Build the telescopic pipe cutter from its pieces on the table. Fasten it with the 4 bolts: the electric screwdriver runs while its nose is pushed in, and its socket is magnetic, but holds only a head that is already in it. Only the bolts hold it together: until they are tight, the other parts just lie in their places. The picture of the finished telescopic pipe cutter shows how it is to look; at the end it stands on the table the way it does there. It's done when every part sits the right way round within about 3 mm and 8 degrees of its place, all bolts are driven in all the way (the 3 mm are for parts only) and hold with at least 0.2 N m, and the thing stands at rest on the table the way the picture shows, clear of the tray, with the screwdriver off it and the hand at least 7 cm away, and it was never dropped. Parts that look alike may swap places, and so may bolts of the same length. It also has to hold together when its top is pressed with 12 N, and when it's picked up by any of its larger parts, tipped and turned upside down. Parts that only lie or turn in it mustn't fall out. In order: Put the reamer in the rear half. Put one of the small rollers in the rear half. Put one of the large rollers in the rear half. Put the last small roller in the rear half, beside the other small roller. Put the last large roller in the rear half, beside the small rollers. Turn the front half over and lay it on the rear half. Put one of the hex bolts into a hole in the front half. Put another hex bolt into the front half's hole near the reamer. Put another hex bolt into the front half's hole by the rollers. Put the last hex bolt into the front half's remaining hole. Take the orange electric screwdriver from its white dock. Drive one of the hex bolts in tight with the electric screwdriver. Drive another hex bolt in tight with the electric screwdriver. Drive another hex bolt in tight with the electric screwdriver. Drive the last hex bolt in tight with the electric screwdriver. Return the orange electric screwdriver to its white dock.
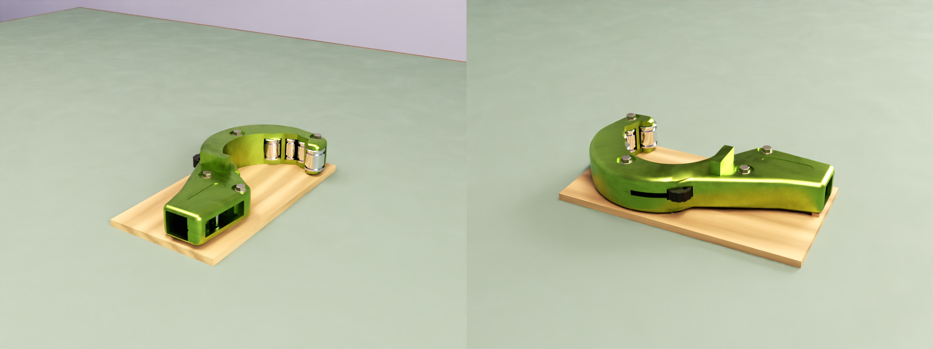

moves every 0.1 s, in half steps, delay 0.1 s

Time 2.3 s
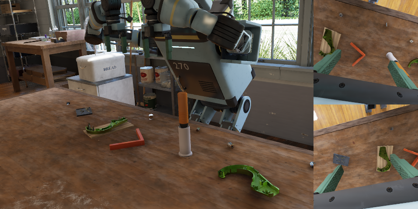C518 R450551619500600501569501428110e416531678 L496551552500600499569499428110e553527511

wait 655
R500500500500500500460 L500500500500500500460
R494500505500500500460 L492502505502500502460
R483502515500502500460 L483506511504500504460e496494504
R464508529500506500460e504496554 L472514520513500513460
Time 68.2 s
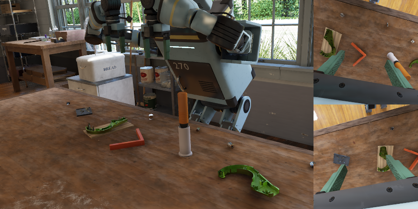C518 R449551619500600501569501428084e416531679 L495551553499600500569500428087e553527511

R444514544500512500460e511490583 L465522529526500524460
R432520551500526500466e518492598 L463530531537500535467
R423528554500542500500e522504594 L466538527543500540500
R424528552500552502500 L468534523545500544500
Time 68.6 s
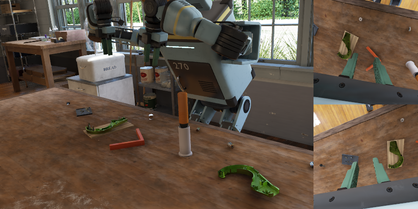C518 R436555629500600501557501418029e418530695 L487557559479596521566529431033e556534508

R426534552500558500500 L472538524545500544500
R430540548500560500500 L472540524545500544500e567598489
R432548547500560500500 L472544524545500542500
R432552549500560502500 L474544520545500542500
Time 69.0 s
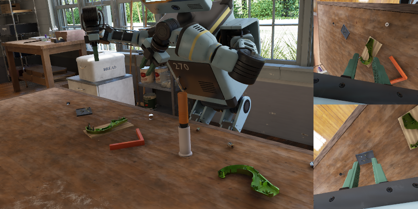C518 R420563640501600501516501401029e422535710 L481565565451572550550569448033e569555504

R428554550502560502500 L472544518547500544500
R432552549502558500500 L472542518547500544500
R438550545500558500500 L475540516545500542500
R440550545500560502500 L477542516539500539500
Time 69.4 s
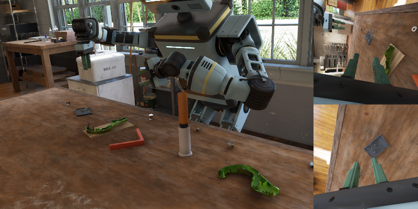C518 R404575651502600501471502404029e426541720 L475575569435532569522595477033e580579509

R438552547500560502500 L479548514535500533500
R438554547500560500500 L483544511524498522500
R438554545500560500500 L487532507511498511500
R436554543500560502500 L494518505
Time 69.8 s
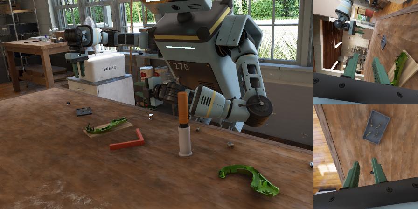C518 R391586661502600501431502428029e430544725 L471584572431502572501600498033e584601523

R438558543500560502500 L498506502
R440562543500558502500
R440566545500556502500
R442570541500548500500
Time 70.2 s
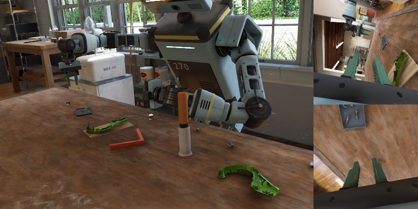C518 R377600671501600500406501466029e430546726 L471585573431501572501600499033e583604525

R445574536500538500500
R456570526500524502500e488506481
R468562519500512502500
R483546509
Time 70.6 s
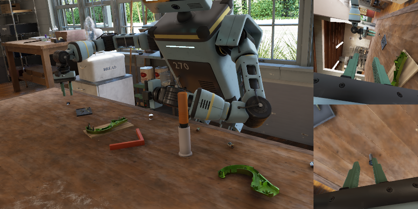C518 R366615679501600500400501491029e428548723 L471585573431501572501600499033e583603526

R494528503
R498510500
R500502498
hold
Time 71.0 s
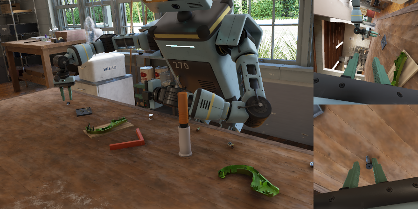C518 R365621680501600500400501491029e427549721 L471585573431501572501600499033e584603526

hold
hold
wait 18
R500502500500500500492
R498506502500502500500
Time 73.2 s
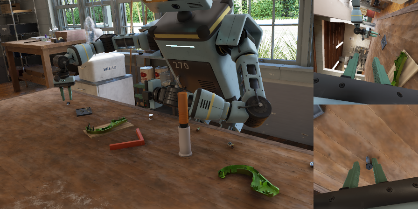C518 R364620679501600500400501491029e427549721 L471585573431501572501600499033e584603526

R496512502500506500500
R494520502500508500500
R494526502500506500500
R496524502
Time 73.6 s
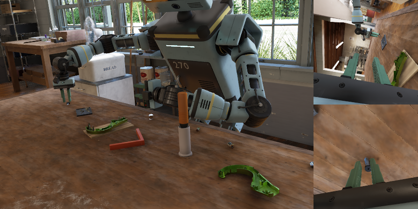C518 R363624680501600500400501495021e427550720 L471585573431501572501600499033e584603526

R500518500
R502512500
R500506500
hold
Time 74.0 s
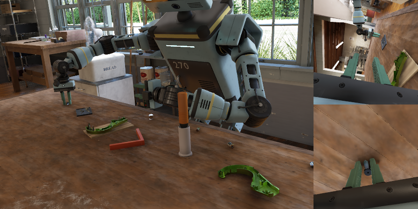C518 R363627680501600500400501496021e426551719 L471585573431501572501600499033e584603526

hold
R500500500500500500479
hold
hold
hold
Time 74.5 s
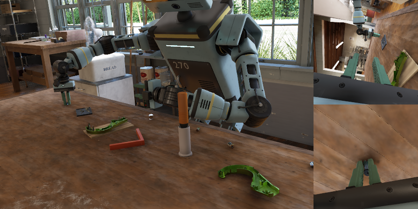C518 R363627680501600500400501496009e426551719 L471585573431501572501600499033e584603526

R500498500
R500492500
R500482498
R500470498
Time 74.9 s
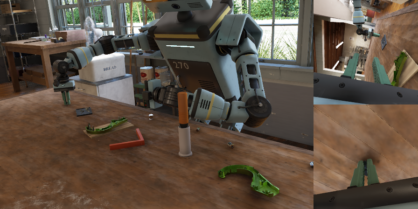C518 R363627680501600500400501496008e426551719 L471585573431501572501600499033e584603526

R502462498
R502468498
R500480500
hold
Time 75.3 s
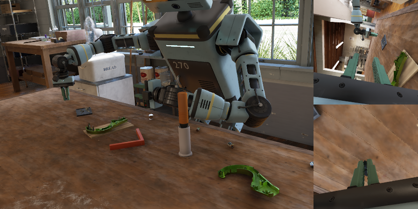C518 R364620679501600500400501496008e427549721 L471585573431501572501600499033e584603526

hold
hold
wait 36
R502496496
R509488491
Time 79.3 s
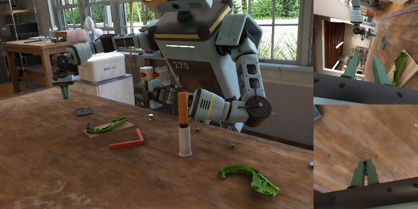C518 R363619679501600500400501496008e427549721 L471585573431501572501600499033e584603526

R520480478498502498500
R535472461496504496500
R551466446491508491500
R564464433485512485500
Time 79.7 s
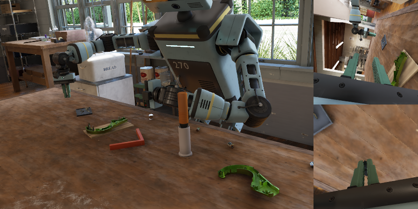C518 R368615674502600499400502497008e427548722 L471585573431501572501600499033e584603526

R570464427480516476500
R574466428476518470500
R574466428475520468500
R572464426473522466500
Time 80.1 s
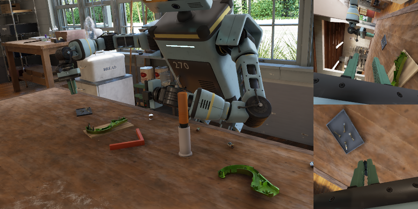C518 R383607659517597484402518507008e428548723 L471585573431501572501600499033e584603526

R574466424475522464500
R575470422475520462500
R575472422477518460500
R575474422477518460500
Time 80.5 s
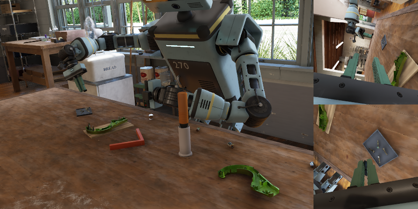C518 R399600642537585463412545516008e428548723 L471585573431501572501600499033e584603526

R575474420479518460500e495502492
R575474420481516458500
R571474420481514458500
R569476421481514458500
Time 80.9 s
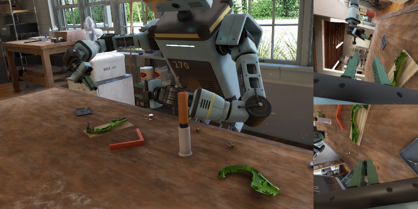C518 R416594625554565446432571518008e427549720 L471585573431501572501600499033e584603526

R566478423481512458500
R566482423483510459500e486518471
R567484421485510457500
R569484417485508457500
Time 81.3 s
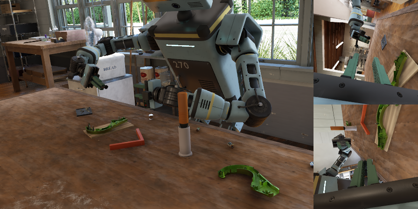C518 R431589608565538434460591512008e424553715 L471585573431501572501600499033e584603526

R567486419485506461500
R563486423487504465500e484542447
R562488425488502469500
R566492429492502479500
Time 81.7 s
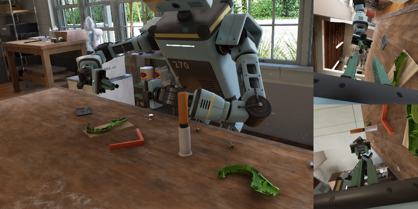C518 R446585590569510429489599504008e421562704 L471585573431501572501600499033e584603526

R561496441495502488500
R548502454
R533502467
R518500481500500500500
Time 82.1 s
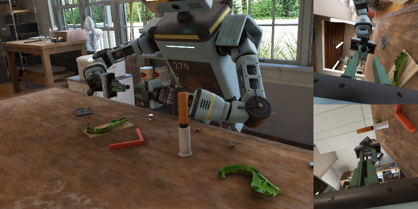C518 R459584577569500428500600500008e419570693 L471585573431501572501600499033e583603526

R507500493
R502500498
hold
R500500500
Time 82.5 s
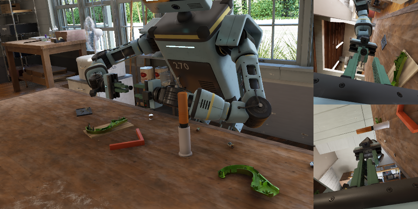C518 R462584574569500428500600500008e419570690 L471585573431501572501600499033e583603526

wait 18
L498500502
L496498506
L491496511
L484494519502498502500
L480492524
